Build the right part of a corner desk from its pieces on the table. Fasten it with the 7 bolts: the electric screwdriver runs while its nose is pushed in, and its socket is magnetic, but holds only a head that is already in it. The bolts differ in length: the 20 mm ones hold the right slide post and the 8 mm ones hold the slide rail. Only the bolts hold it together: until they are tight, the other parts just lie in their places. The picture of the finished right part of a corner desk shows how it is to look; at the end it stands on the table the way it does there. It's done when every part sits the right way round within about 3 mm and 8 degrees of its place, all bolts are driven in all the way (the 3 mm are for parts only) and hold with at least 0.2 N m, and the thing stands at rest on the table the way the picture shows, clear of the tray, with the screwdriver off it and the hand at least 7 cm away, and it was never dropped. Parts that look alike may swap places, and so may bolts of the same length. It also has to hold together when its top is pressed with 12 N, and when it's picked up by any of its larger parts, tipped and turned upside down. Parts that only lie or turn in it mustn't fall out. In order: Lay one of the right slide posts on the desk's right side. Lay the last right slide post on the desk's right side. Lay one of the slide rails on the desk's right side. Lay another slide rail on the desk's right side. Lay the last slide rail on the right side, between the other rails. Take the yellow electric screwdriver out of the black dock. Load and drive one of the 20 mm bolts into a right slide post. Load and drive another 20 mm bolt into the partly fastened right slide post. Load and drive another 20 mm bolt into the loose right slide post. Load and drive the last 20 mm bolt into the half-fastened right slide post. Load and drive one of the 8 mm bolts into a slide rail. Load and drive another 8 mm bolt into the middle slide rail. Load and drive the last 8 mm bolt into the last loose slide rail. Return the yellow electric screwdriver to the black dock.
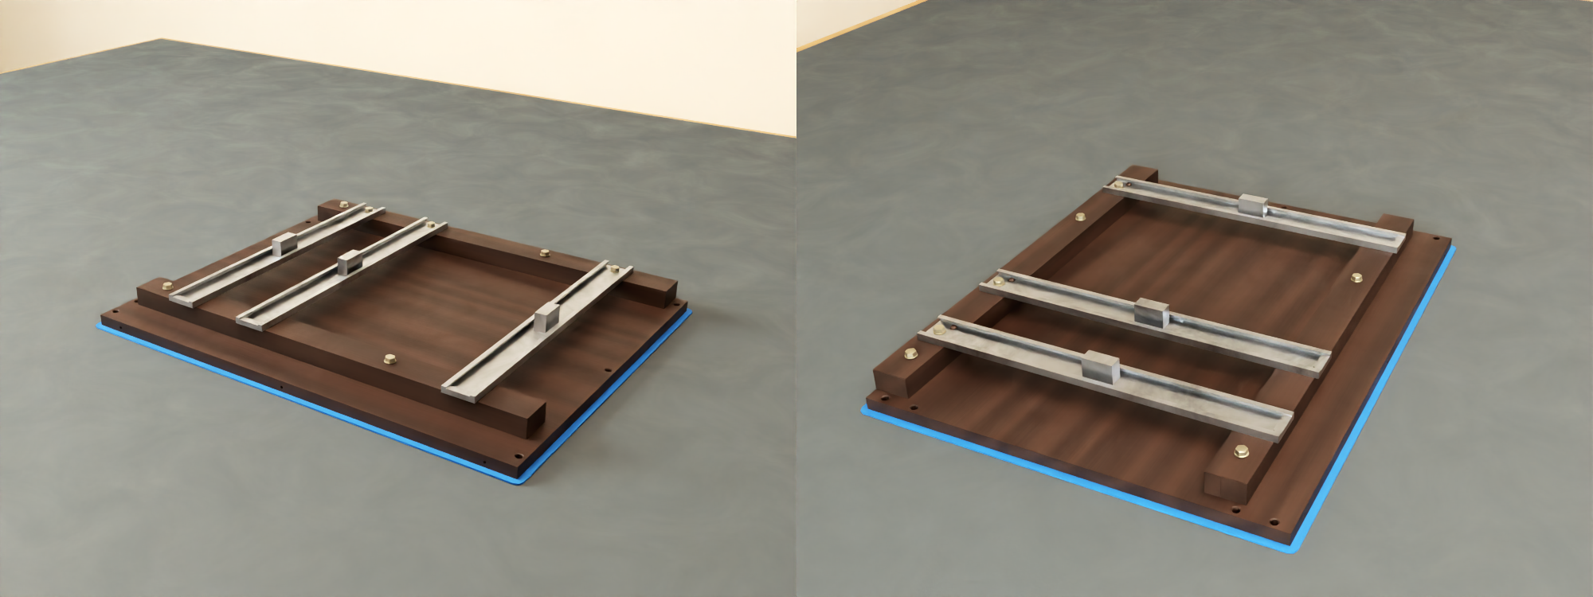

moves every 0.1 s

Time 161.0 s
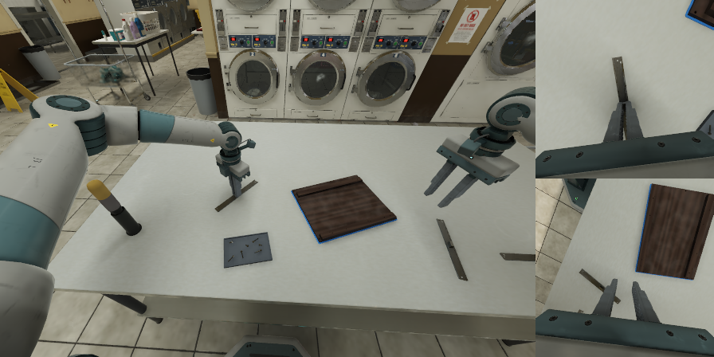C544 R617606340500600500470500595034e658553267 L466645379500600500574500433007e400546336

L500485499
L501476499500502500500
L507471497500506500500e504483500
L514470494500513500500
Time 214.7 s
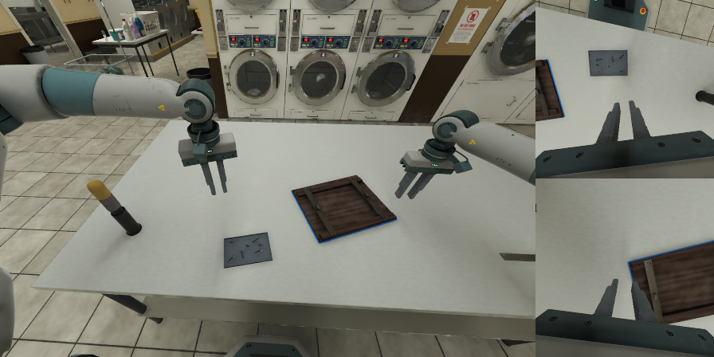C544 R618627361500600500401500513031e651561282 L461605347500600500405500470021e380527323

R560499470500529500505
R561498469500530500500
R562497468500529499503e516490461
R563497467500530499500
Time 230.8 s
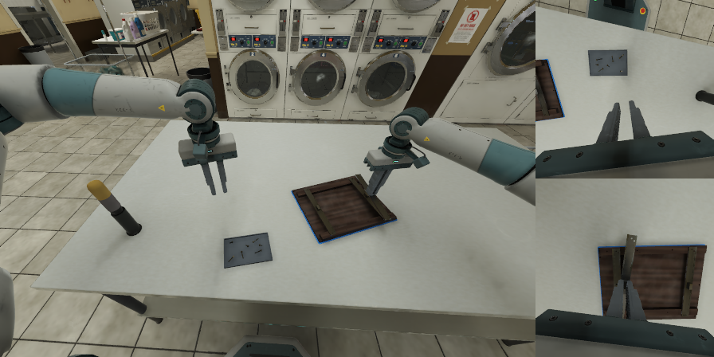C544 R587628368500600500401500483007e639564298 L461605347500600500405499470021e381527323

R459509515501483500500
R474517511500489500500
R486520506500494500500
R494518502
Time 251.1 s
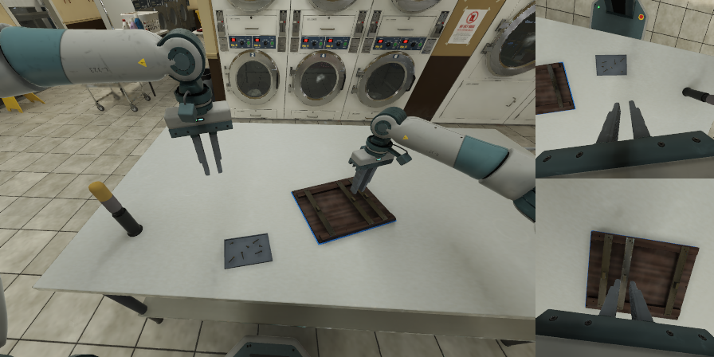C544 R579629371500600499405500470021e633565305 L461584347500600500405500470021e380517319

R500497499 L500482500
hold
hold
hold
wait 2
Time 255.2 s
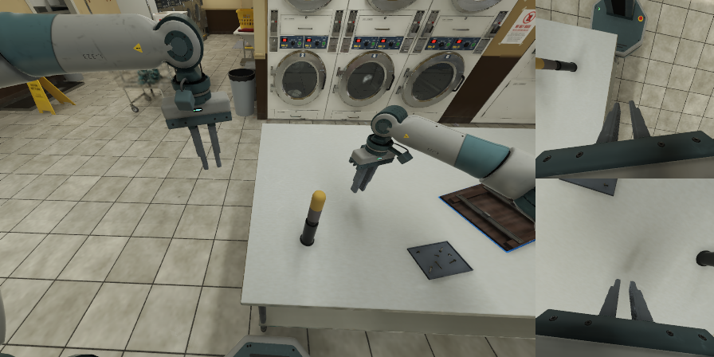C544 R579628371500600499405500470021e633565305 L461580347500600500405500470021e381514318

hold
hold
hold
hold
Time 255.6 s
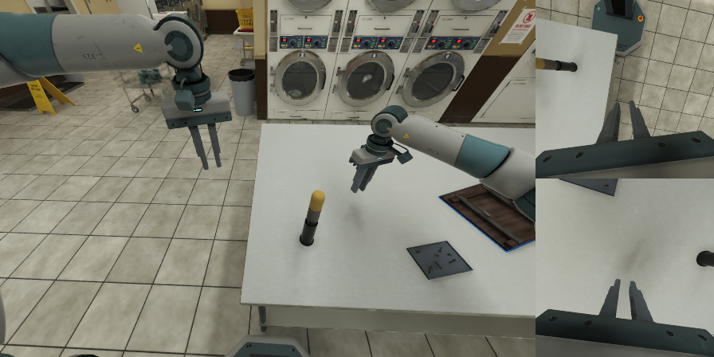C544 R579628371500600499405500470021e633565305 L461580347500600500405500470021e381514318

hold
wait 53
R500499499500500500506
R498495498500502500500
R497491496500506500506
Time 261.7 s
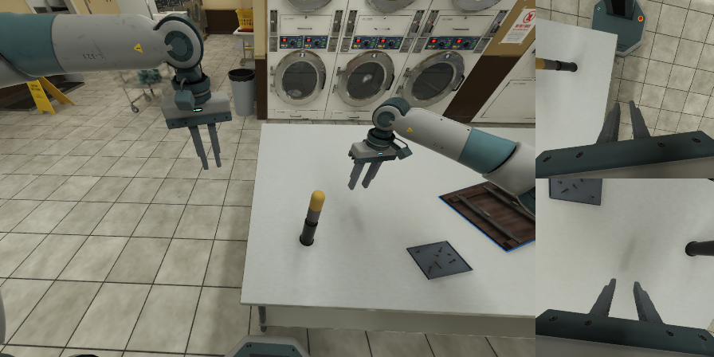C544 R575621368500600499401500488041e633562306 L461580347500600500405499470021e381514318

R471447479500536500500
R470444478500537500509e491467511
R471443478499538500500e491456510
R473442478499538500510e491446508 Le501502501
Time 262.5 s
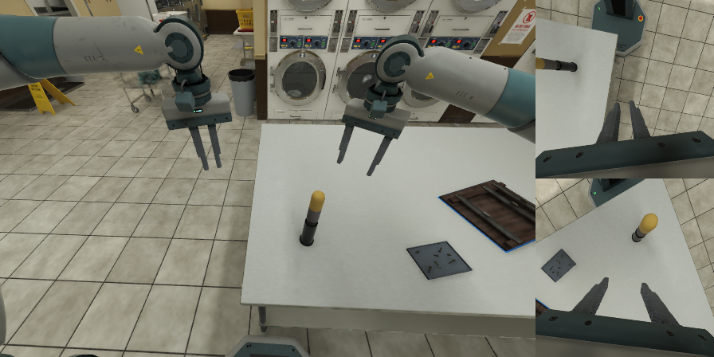C544 R558586355500600500424500565074e628535310 L461580347500600500405500470021e381515319

R472461476499538500500
R471474476499538501500
R471486477499538501500
R471493478500538501505e486483507
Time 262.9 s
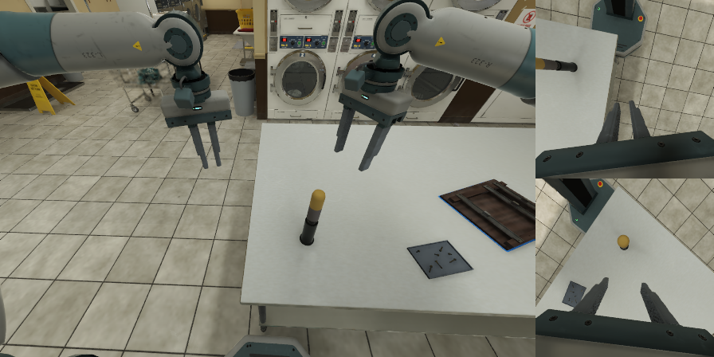C544 R549575347500600500457500590074e623525311 L461579347500600500405500470021e381514319

R471497479500538500500
R470498478500538500497
R471499477500538500500
R472498477500538500500
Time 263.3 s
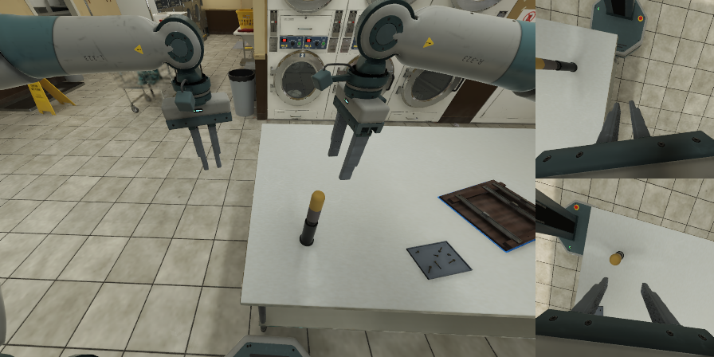C544 R540575341500600500498500600076e618521313 L461581347500600500405500470021e381515319

R473501477500537501500
R474504478500537501500e484486505
R477509480500532501500
R481513483500527500500
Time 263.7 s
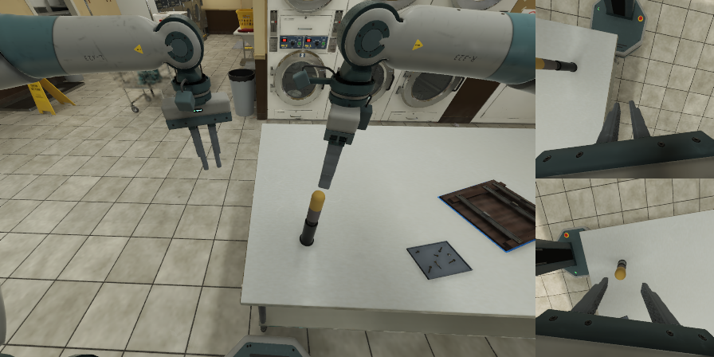C544 R531576334500600500537500593076e613516315 L461580347500600500405500470021e381515319

R487514488500519500500
R492512492500512500500
R496508496
hold
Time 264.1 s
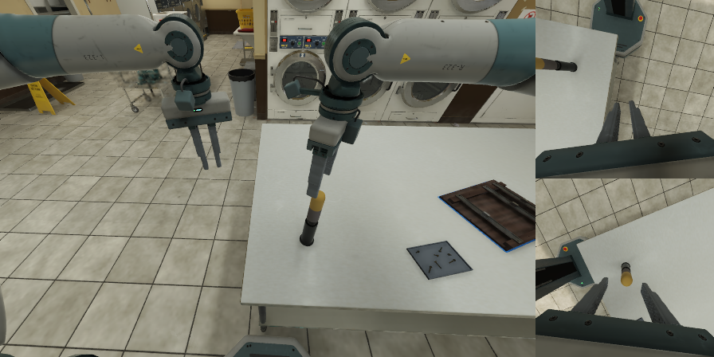C544 R528580331501600500553500585076e611515316 L461580347500600500405500470021e381515319

hold
R500500499
hold
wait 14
R503502499
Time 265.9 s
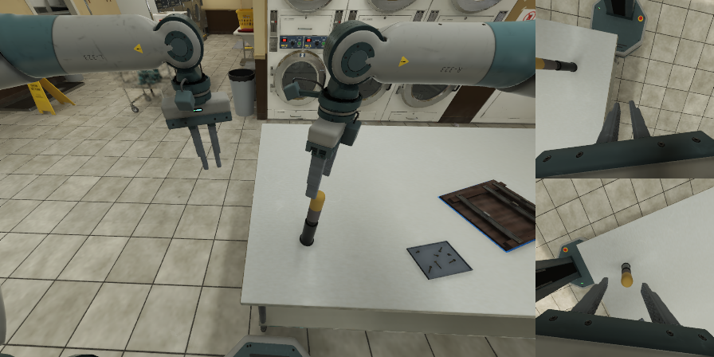C544 R527581331500600500553500585076e611516317 L461580347500600500405500470021e381515319

R505506500500500500495
R508517501
R510528500500500501494
R508540500
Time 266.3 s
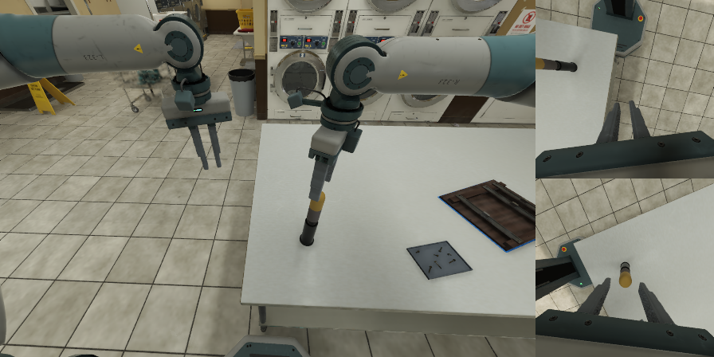C544 R530587332500600500553500585065e613519317 L461580347500600500405500470021e381515319

R504549501500500500494e505529506
R501553501
R499554500500500500497
R499548498
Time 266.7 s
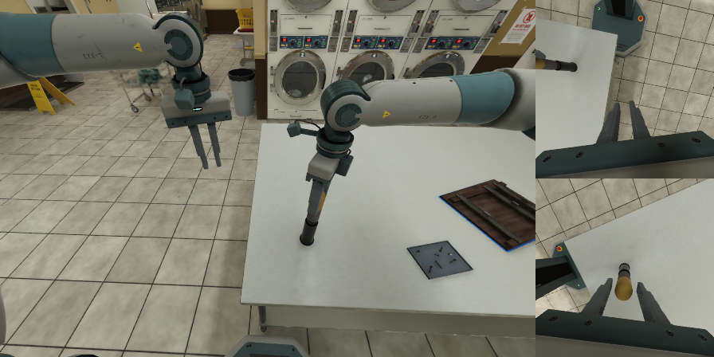C544 R530603332500600500553500585056e614527319 L461580347500600500405500470021e381514319

R499541498
R500529498
R500518498
R500509499
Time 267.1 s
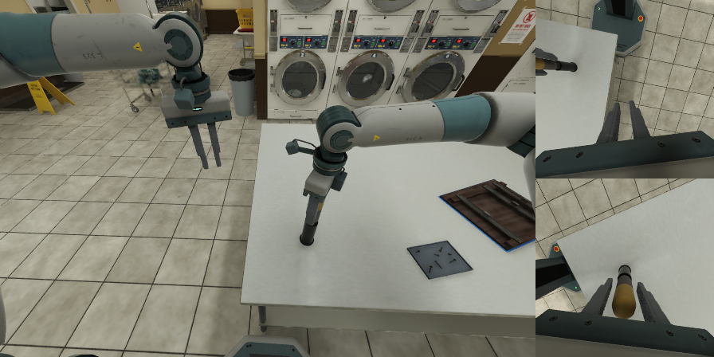C544 R530613332500600500553500585056e613535320 L461580347500600500405500470021e381514319

R500503499
hold
hold
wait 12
R500499499500500500460
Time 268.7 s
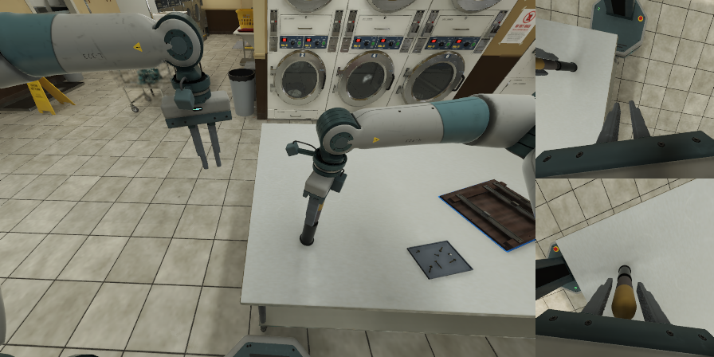C544 R530613332500600500553500585056e614536320 L461580347500600500405500470021e381514319

R500499499500500500460
R500499499500500500460
R501500499500500500490
R501500499500500500490
R501500499500500500490
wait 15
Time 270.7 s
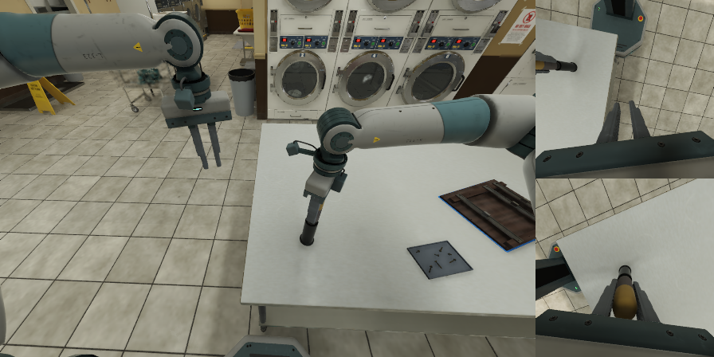C544 R530613332499600499553501585035e614536320 L461580347500600500405500470021e381514319

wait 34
R501499499
R501497499
R501493499
R501485499
R501474499e499482498
R500461499
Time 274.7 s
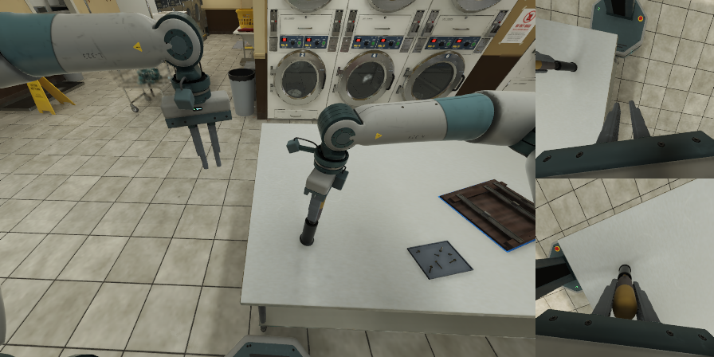C544 R530610331500600499553501585035e614534320 L461580347500600500405500470021e381514318

R499452499501500500500
R499446499
R499442500
R499439500
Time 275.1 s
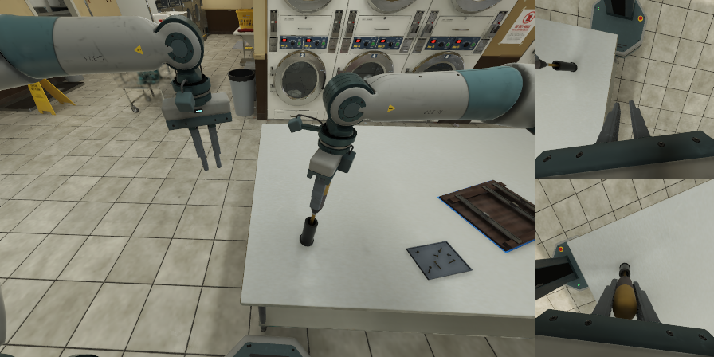C544 R530596332500600500553500585035e614525318 L461581347500600500405500470021e381515319

R500439499e496466490
R500443498
R500451498
R500464498
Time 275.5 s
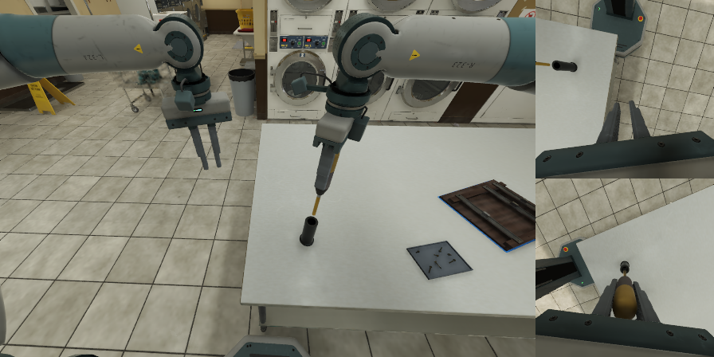C544 R530577332500600500553500585035e613514314 L461580347500600500405500470021e381515319

R500476499
hold
R500493499
hold
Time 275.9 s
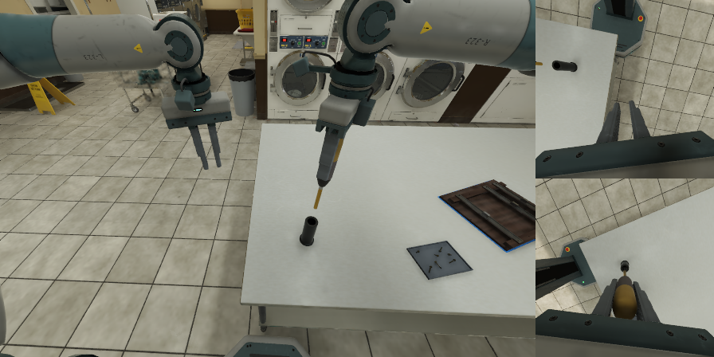C544 R530572332500600500553500585035e613511313 L461580347500600500405500470021e381515319

hold
hold
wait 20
B500497500
B500491500
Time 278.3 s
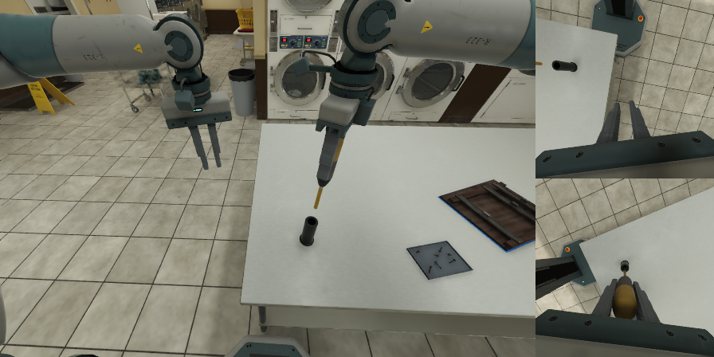C544 R530571332500600500553500585035e613511313 L461580347500600500405500470021e381515319

B500483500
B499475501
B499467501
B499460501
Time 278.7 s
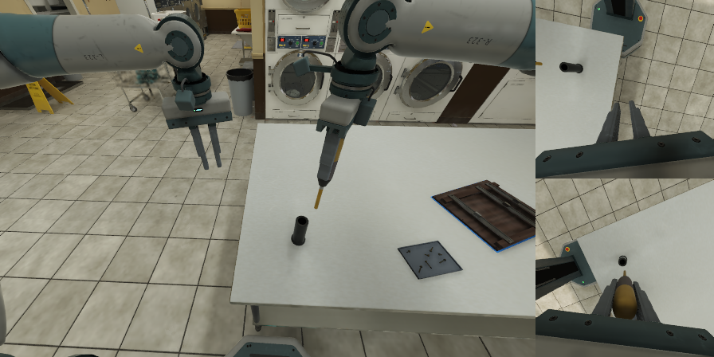C544 R531571332500600500553500585035e614511313 L461580347500600500405500470021e382514319

B499454500
B499448501
B499442501
B499437501
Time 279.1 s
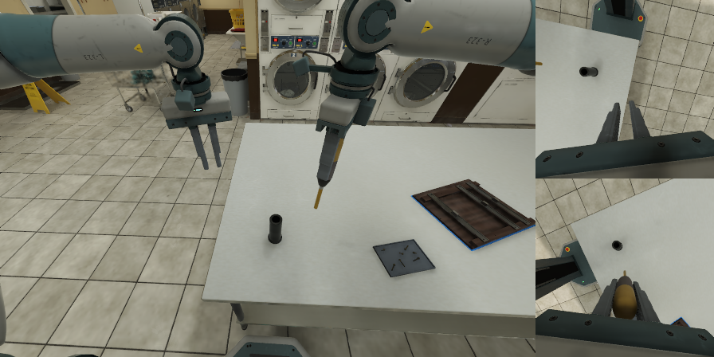C544 R530571332500600500553500585035e613511313 L461580347500600500405500470021e382515319

B499433501
B499429501
B499427501
B499425501
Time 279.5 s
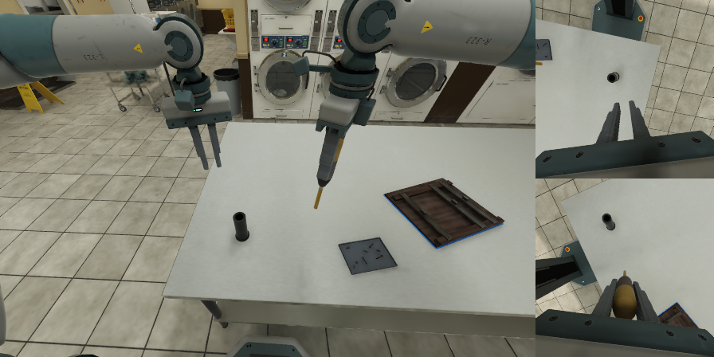C544 R530571332500600500553500585035e613511313 L461580347500600500405500470021e381515319

B499424501
B499423501
B498424501
B498426501
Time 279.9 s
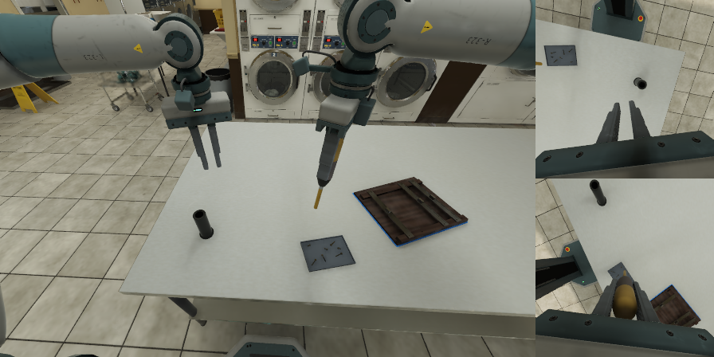C544 R530571332500600500553500585035e613511313 L461580347500600500405500470021e381515319

B499429501
B499432501
B499436501
B499440501
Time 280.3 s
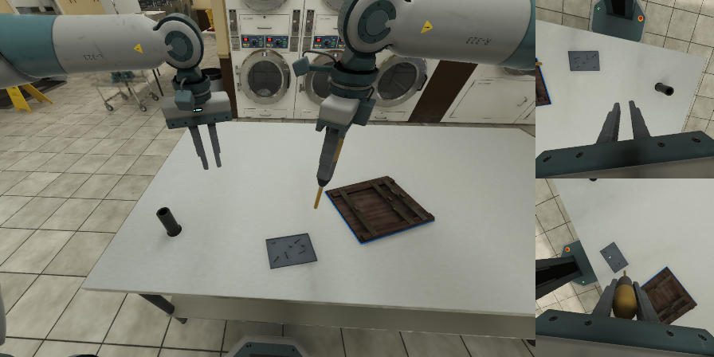C544 R530571332500600500553500585035e612511313 L461580347499600500405499470021e381515319

B499445501
B499451501
B499458501
B500466500
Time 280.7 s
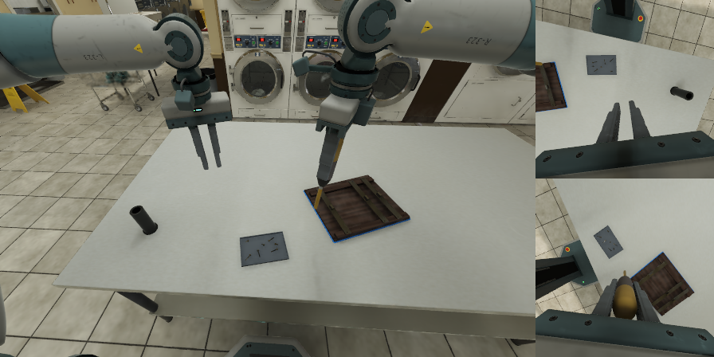C544 R530571332499600500553500585035e612511314 L461580347499600500405499470021e380514319

B500473500
B500480500
B499488501
hold
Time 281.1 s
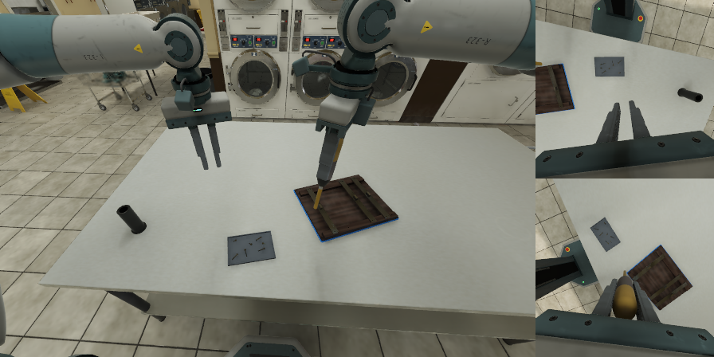C544 R530572332499600500553500585035e612511313 L461580347499600500405499470021e380515319

hold
hold
hold
hold
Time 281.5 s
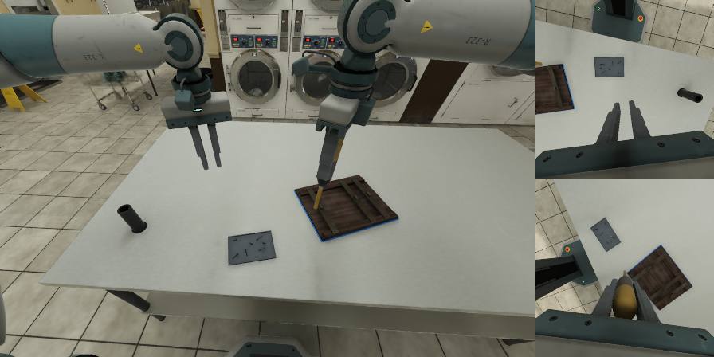C544 R530571332500600500553500585035e613511313 L461580347500600500405500470021e381515319

hold
hold
hold
hold
hold
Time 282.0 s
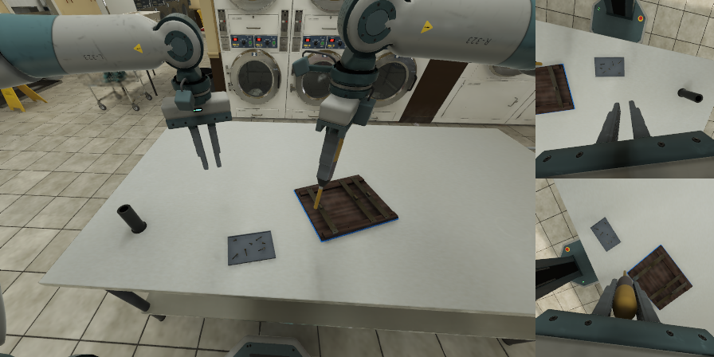C544 R530571332500600500553500585035e613511313 L461580347500600500405500470021e381515319

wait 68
L502503497500497500500
L505507495500493500503
L510516491500487500500
L514523488500480500496
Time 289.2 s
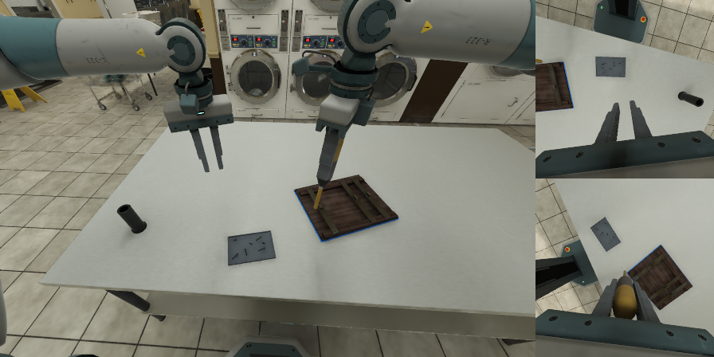C544 R530571332500600500553500585035e613511313 L462582346500600500407499464024e382515319

L518532484500473500500
L520538481500468500500
L522541479500465500500e518508514
L524541478501464500500
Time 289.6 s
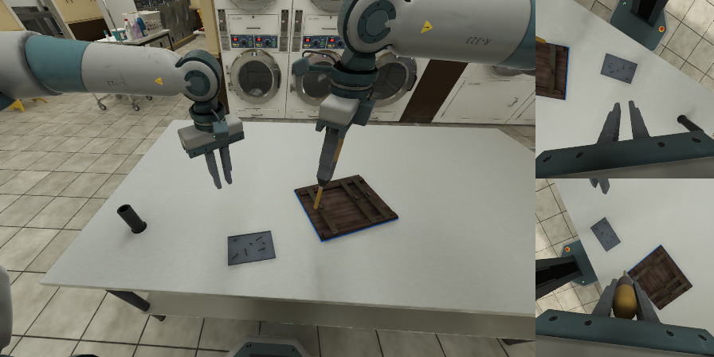C544 R530571332500600500553500585035e613511313 L468594341499600500423499437019e386517323

L525541477500464500500
L526542478501464499497
L525544479500464499500
L522546479500463499500e527518517
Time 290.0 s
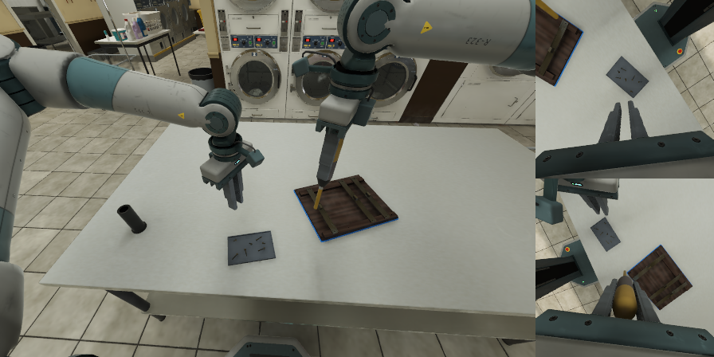C544 R530572332500600500553500585035e613511314 L476608334499600500453500412016e394521329

L521544480500463499500
L521542479500463500500
L522541479501464500500
L523541479500464500503
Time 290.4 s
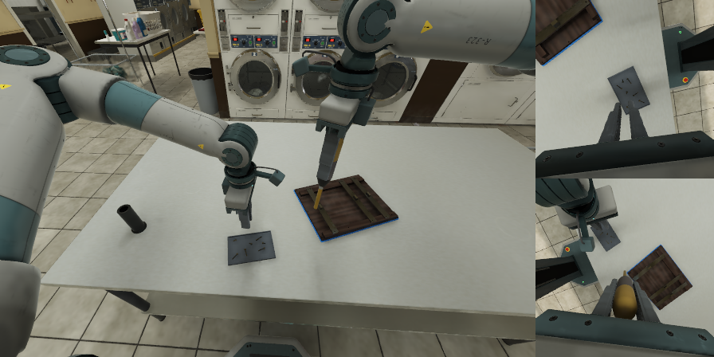C544 R530571332500600500553500585035e613511313 L483621328499600500492500400016e403527334

L521542479500466499500
L519541481500470499495
L515538485501477499500e523528510
L511532489501483500500
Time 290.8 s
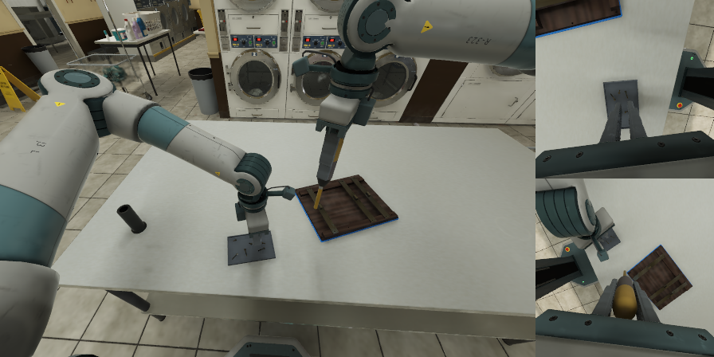C544 R530571332500600500553500585035e612511313 L489635323500600499526500403015e412536338

L507524494
L503516496500495500500
L500509498
hold
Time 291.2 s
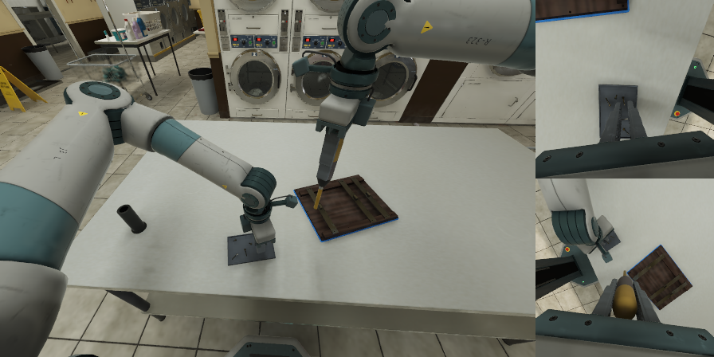C544 R530571332500600500553500585035e612511313 L491642321499600500534500406015e416541340

hold
hold
hold
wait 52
L500500499500500500496
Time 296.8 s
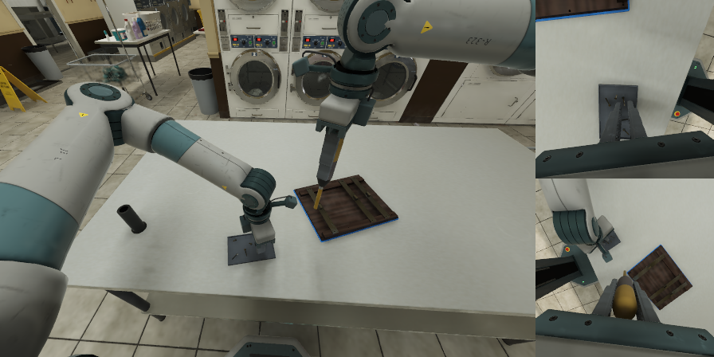C544 R530571332500600500553500585035e612511313 L491642321500600500534500406015e415541340

L500502499
L499505499
L499508499
L498511499
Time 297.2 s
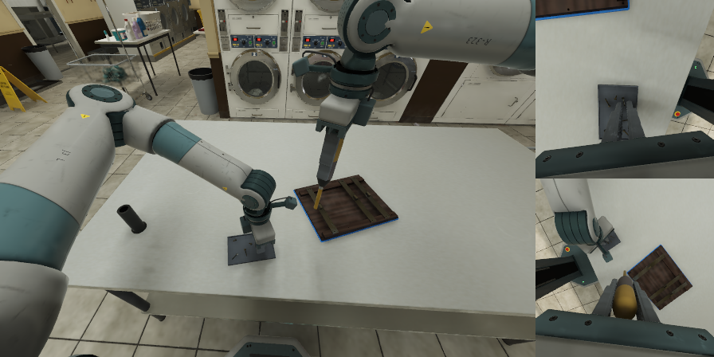C544 R530571332500600500553500585035e612511313 L491643321500600500534500406011e416543340

L498511499
L499510499501500499503
L499507499
L500505499500500499496
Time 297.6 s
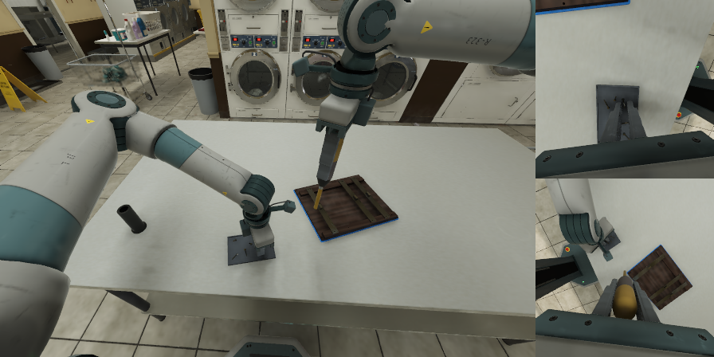C544 R530571332500600500553500585035e612511313 L491647321500600500534500406014e415545340

L500503499500500500500
hold
L500500499
hold
hold
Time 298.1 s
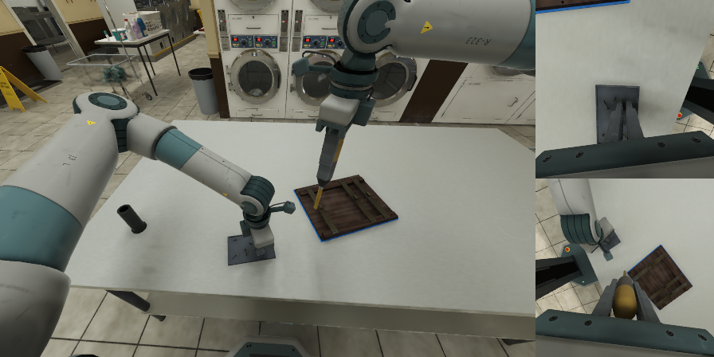C544 R530571332500600500553500585035e612511314 L491648321500600500534500406008e415546340

hold
hold
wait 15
L500500499500500500492
hold
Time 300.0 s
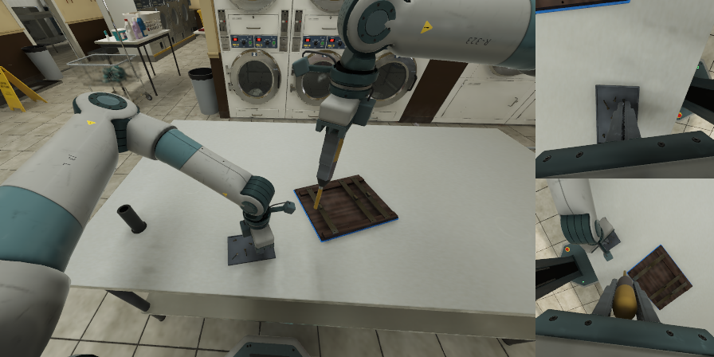C544 R530571332500600500553500585035e612511314 L491648321500600500534500406002e415546340

hold
hold
hold
hold
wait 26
